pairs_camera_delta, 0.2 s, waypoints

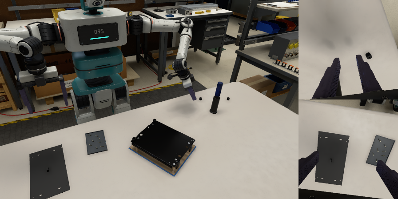R -424 28 863, -3 82 57, 89 -23 38, 128. L 279 -23 1285, 43 65 62, -2 -68 73, 36. Base. Camera 782, 2 -82 -57

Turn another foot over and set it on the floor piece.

R: position x=+0 y=+0 z=+0 | L: position x=+13 y=-3 z=+13 rotation rx=+1.0 ry=-0.1 rz=-9.5
